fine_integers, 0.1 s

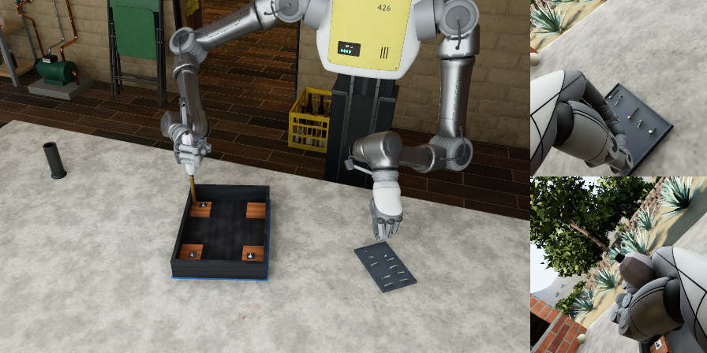R 574 -310 225, 17 98 4, 98 -17 4, 0, tips 23 65 114, 22 44 70, 6 43 70, -11 39 65. L 558 140 49, 0 3 -100, -93 -36 -1, 0, tips 19 -44 122, 20 -56 123, 7 -48 70, -11 -45 63. Base. Camera 1455 127 863, -77 -25 -59, -32 95 0
57369,-31010,22497,-12910,-11271,-13789,0,2274,6504,11435,2168,4381,6997,597,4311,6961,-1069,3935,6460,55802,13964,4934,-25746,17597,241,0,1863,-4398,12161,1968,-5614,12273,689,-4770,7002,-1096,-4535,6268,0,0,0

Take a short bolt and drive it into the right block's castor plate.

57194,-28332,25978,-12526,-11516,-13402,0,2378,6904,11198,2211,4978,6294,551,5000,6350,-1073,4622,5741,56057,12332,5403,-22734,19513,2036,0,1860,-4792,11985,1970,-5330,12149,679,-4772,6939,-1098,-4532,6276,-1,5,2
